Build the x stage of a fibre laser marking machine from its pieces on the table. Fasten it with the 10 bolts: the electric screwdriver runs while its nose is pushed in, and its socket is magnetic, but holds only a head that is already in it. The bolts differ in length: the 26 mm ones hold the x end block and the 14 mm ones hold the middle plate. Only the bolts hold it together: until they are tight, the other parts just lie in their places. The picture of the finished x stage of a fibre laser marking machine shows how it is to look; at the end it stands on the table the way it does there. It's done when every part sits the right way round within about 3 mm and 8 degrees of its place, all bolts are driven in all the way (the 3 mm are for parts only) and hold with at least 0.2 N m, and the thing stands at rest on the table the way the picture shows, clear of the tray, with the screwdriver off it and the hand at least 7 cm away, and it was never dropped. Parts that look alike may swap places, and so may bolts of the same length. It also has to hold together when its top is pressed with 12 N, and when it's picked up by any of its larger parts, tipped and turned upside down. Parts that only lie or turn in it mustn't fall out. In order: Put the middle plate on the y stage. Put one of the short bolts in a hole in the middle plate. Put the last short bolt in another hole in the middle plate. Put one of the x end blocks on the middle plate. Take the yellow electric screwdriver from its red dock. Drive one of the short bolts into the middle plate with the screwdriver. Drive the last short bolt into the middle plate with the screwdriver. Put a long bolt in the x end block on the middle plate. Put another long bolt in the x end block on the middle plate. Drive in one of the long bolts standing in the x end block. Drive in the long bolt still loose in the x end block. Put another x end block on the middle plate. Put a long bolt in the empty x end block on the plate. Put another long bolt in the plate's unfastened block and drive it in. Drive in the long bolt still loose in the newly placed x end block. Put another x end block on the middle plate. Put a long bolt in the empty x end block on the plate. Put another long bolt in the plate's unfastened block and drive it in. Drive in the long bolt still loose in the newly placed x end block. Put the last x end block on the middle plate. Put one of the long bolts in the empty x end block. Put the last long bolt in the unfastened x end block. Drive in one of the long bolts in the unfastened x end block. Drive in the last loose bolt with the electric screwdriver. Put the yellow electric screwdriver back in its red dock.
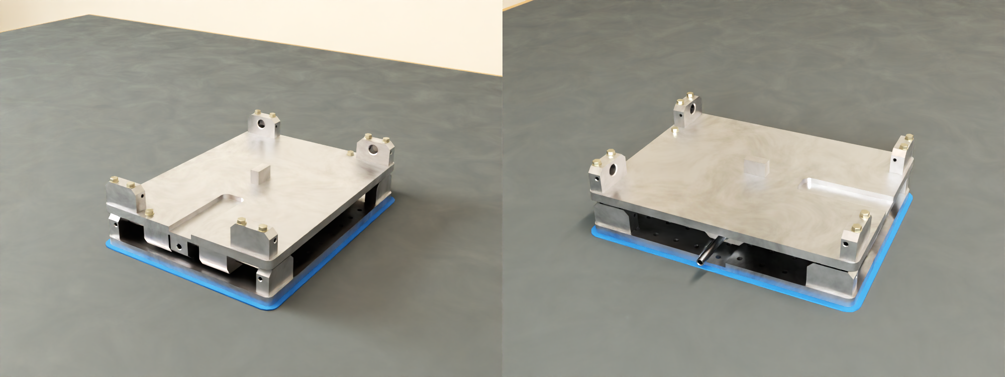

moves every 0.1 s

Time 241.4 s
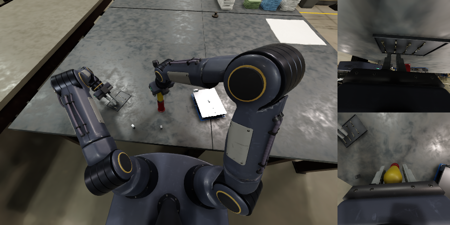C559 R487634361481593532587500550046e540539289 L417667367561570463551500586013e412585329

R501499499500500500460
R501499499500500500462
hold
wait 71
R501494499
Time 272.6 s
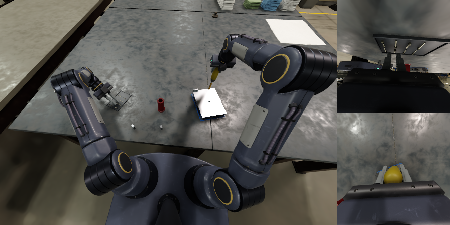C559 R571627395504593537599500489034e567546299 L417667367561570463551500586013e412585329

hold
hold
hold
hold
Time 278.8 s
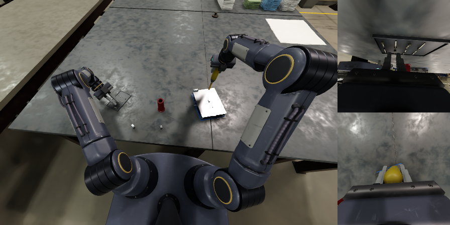C559 R571627395504593538599500489034e568546299 L417668367561570463551500586013e412585329

L502506501501500500500
L501505500
hold
L501501499
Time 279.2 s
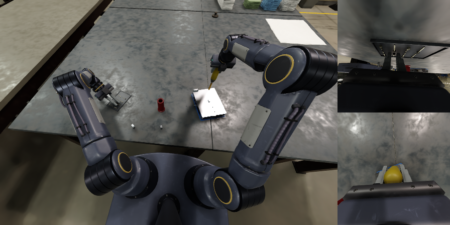C559 R571627395504593538599500489034e568546299 L417670368561571464551499586013e412587330

L501500499500500500487
hold
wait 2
L501500500
hold
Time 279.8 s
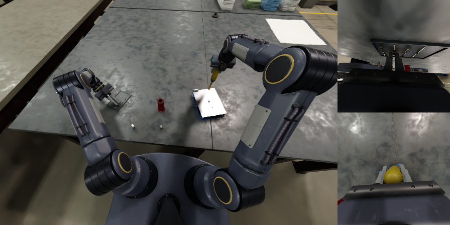C559 R571627395504593538599500489034e568546299 L417670368561570464551499586006e412587330

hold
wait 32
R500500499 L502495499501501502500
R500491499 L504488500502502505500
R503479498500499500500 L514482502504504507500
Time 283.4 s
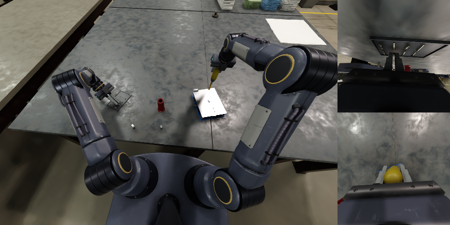C559 R571626395504593537599500489034e568546299 L418668368559572464553500585006e413584329

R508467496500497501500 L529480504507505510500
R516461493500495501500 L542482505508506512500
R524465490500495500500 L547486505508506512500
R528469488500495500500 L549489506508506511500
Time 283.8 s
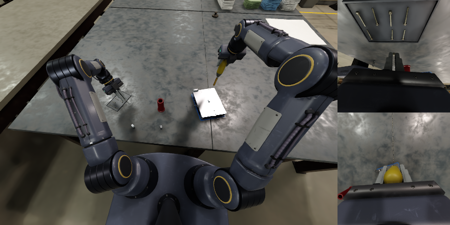C559 R576612393501593537600501495034e572543294 L433661370544584468559500580006e425567326

R531471487500495500500 L550489507508506511500
R533475487500495500500 L551490507508506511500
R534479486500495500500 L551491507509506511500
R531484487500496500500 L550492507509507510500
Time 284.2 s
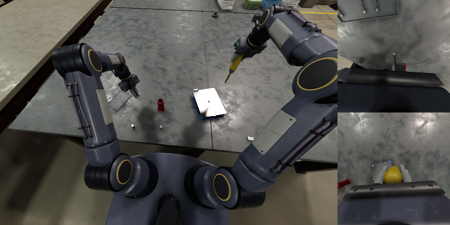C559 R589602388498593537600501503034e578542288 L454658373526593475566501575006e439557323

R525488489500497500500 L549492507510507510500
R514493494501498500500 L548493507510506510500
R505497497 L549492507510506510500
L549492507510506510500
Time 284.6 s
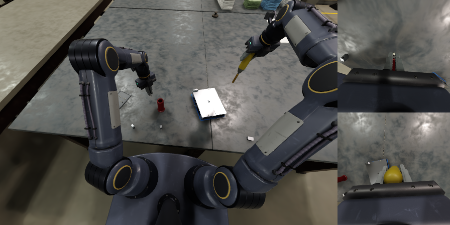C559 R596599385497593538600501506034e581542286 L475655376510599487573501568006e455552320

R499498499 L550493508510506509500
L551493508510506509500
L549493508510506509500
L547494507511506509500
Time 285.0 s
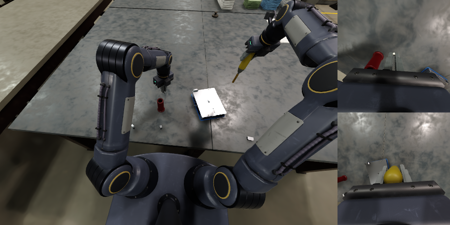C559 R596599385497593537600501506034e580542286 L495652379496600501579502562006e472552316

L549495507512506509500
L547496508511505508500
L547496508511506508500
L549496508512506508500
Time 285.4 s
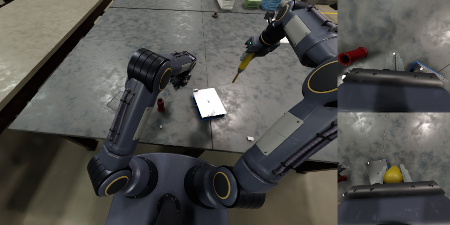C559 R596599385497593537600501506034e580542286 L516650383484597518583503555006e490557311

L550497507512506508500
L549497507512506507500
L548497507512506507500
L544498506512506507500
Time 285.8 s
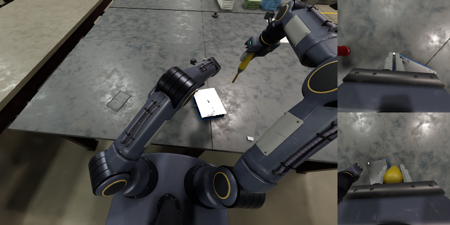C559 R596599385497593537600501506034e580542286 L538649386476590536587504549006e507568306

L537501505512506507500
L524503503512506506500
L511506501513506506500
L501506499510505504500
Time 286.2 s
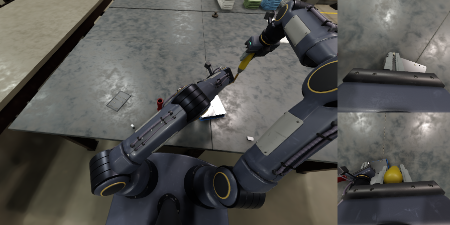C559 R596599385497593537600501506034e580542286 L549651388471579554591505542006e517576301

L499504498
L498502499
hold
hold
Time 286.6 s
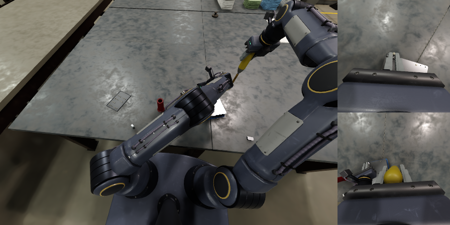C559 R596599385497593537600501506034e580542286 L549652388471576558592505540006e518577299

hold
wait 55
L498501498
hold
L498501498
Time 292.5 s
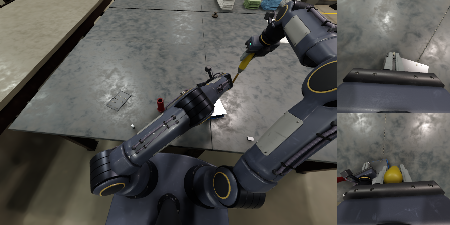C559 R596599385497593537600501506034e580542286 L548653387471577558592504540006e518577298

hold
L499501498
hold
L499501499
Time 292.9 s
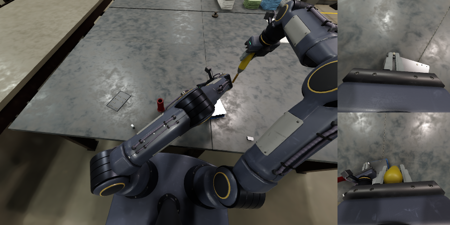C559 R596599385497593537600501506034e580542286 L548653387471577558592505540006e518577298

hold
L499499499
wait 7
L500498500
hold
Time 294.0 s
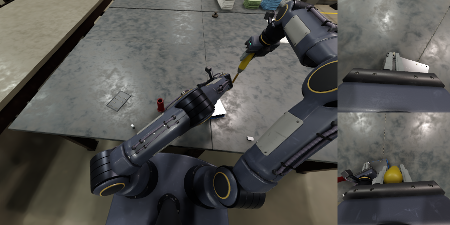C559 R596599385497593537600501506034e580542286 L549653387471577558592504540006e518577298

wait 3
L498500499
hold
L499500499
hold
L499501499
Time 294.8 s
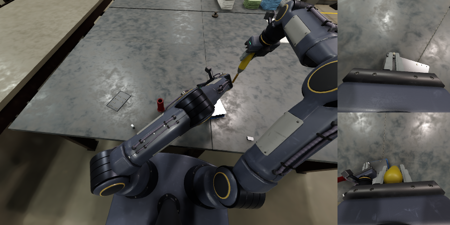C559 R596599385497593537600501506034e580542286 L549653387471576558592504540006e518577299

hold
L499499499
hold
hold
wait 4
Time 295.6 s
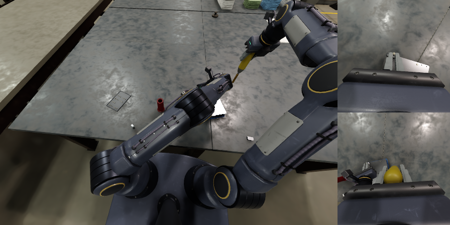C559 R596599385497593537600501506034e580542286 L549653387471577558592505540006e518577298

hold
L499498500
hold
L499498500
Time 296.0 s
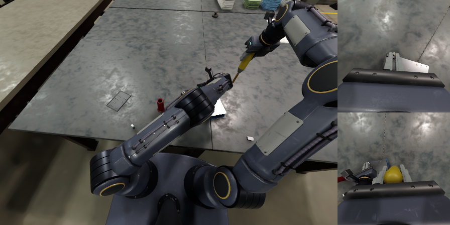C559 R596599385497593537600501506034e580542286 L549653388471577557592505540006e518577299

hold
L498499500
hold
L498500499
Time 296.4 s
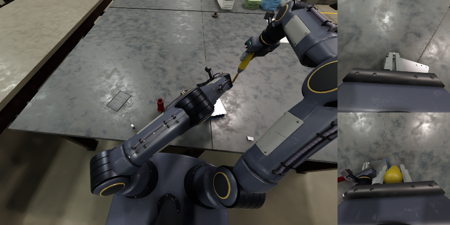C559 R596599385497593537600501506034e580542286 L548653388471577557592505540006e518577299

hold
L499500499
L499501500
hold
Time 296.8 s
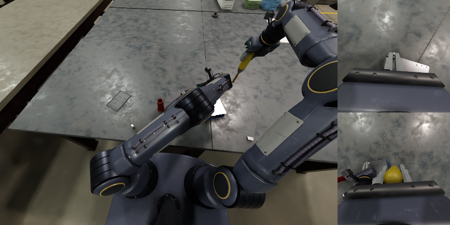C559 R596599385497593537600501506034e580542286 L548654388471577557592505540006e518577299

L499502499
L499503499
L499504499
L498504499
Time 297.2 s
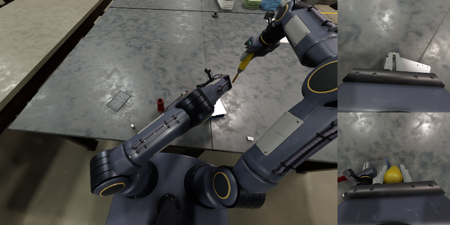C559 R596599385497593537600501506034e580542286 L548655388471577557592505540006e519578299

L498504499
L499504499
L499504499
L499504499
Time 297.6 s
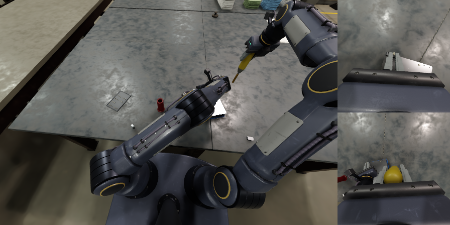C559 R596599385497593537600501506034e580542286 L548658388471577558592505540006e519579299

hold
L498500499
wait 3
L499500499500500500514
L499500499500500500505
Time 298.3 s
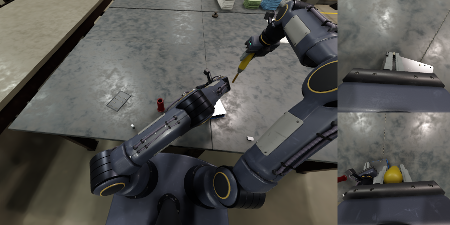C559 R596599385497593537600501506034e580542286 L548658388471576558592505540006e519579299

hold
hold
hold
hold
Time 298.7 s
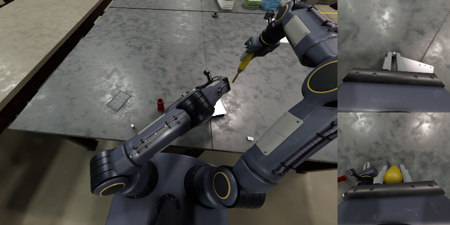C559 R596600385497593537600501506034e580542286 L548658388471577558592505540011e519579299

hold
hold
hold
hold
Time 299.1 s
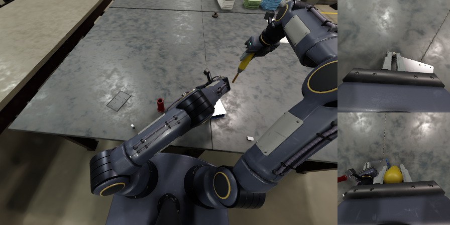C559 R596599385497593537600501506034e580542286 L548658388471577558592505540011e519579299

hold
hold
hold
hold
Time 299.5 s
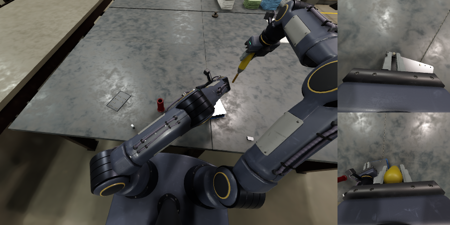C559 R596599385497593537600501506034e580542286 L548658388471577558592505540011e519579299

hold
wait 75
L499498499
L499491499
L499483500
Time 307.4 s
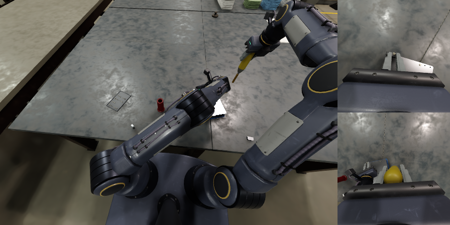C559 R596600385497593537600501506034e580542286 L548657388471577557592505540011e519579299

L487480499500498500500
L472482498500496499505
L458488496500494499500
L451494495500493500500
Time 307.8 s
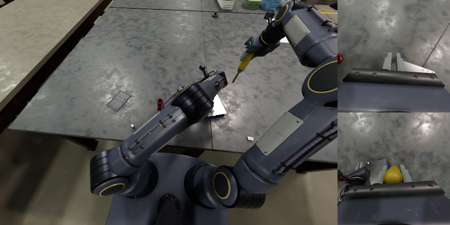C559 R596599385497593537600501506034e580542286 L538650387469577556590504544011e515570297

L446497494500493500500
L445498494500494499497
L444499494500494499500
L444500494500493500500
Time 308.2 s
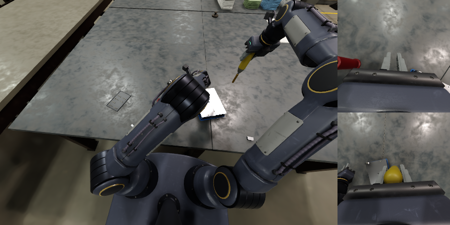C559 R596599385497593537600501506034e580542286 L515650385465577553585503552013e509560295

L446501494500493500500
L445501494500493499500
L444502495500493499500
L444503497499493500500
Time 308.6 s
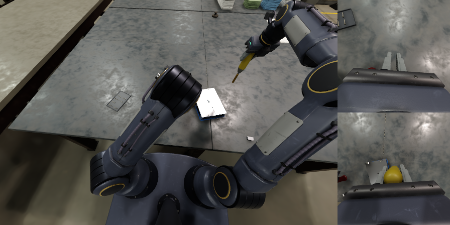C559 R596599385497593537600501506034e580542286 L492651384460578549579502561013e503555295

L446503496499494500500
L446504495500494500500
L446504494501493499500
L447504494500493499500
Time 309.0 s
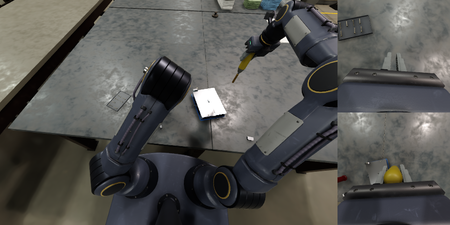C559 R596599385497593537600501506034e580542286 L470653382456578545573502568013e497552299

L447504494500493500500
L448505495500494500500
L447506495500494499500
L446508494500493499500
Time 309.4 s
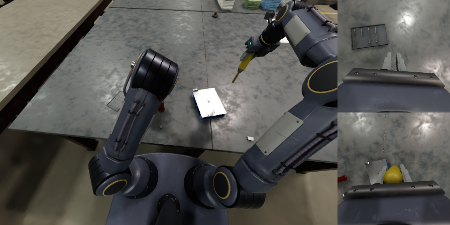C559 R596599385497593537600501506034e580542286 L448655381453579541567501574013e490552305

L446511494500493500500
L450514495501494500500
L462518497501494500500
L477521498500494499500
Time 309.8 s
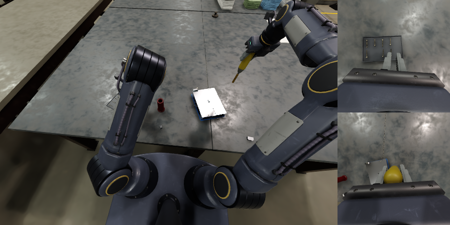C559 R596599385497593537600501506034e581542286 L428661379450578536559501581013e485556314

L489518499500494499500
L496512499500495500500
L499507499500498500500
L500503499
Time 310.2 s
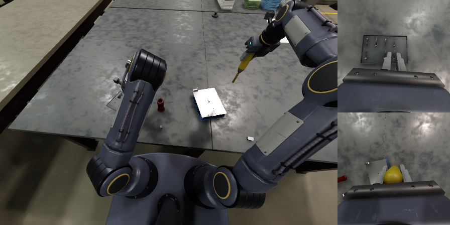C559 R596599385497593537600501506034e580542286 L425667379448579533554501584013e485561319

hold
hold
hold
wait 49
L500502500
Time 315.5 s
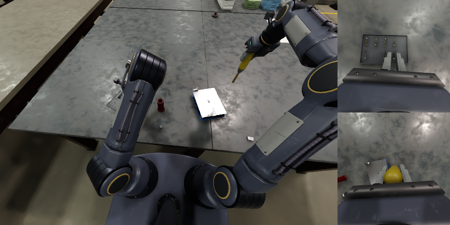C559 R596599385497593537600501506034e581542286 L425668379448579533554501584013e485561319

L500505500
L500507500
L500505499
L500503499
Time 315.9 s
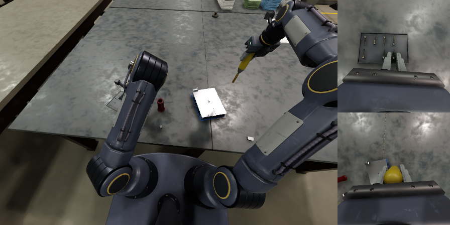C559 R596599385497593537600501506034e581542286 L425670379448579533554501584013e486563320

L499502499
hold
hold
L499500500500500500487
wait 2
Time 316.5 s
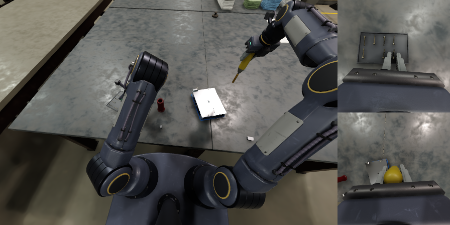C559 R596599385497593537600501506034e580542286 L425670379448579533554501584011e486563320

hold
hold
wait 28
L500498499500500499500
L502491498498499497500e480484497
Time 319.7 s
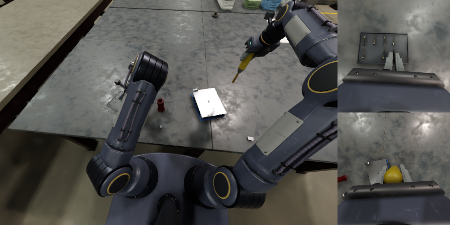C559 R596599385497593537600501506034e580542286 L425670379448579533554501584006e486563320

L507484499496498493500
L522480501494497489500
L537481503493497487500
L547483505492497486500
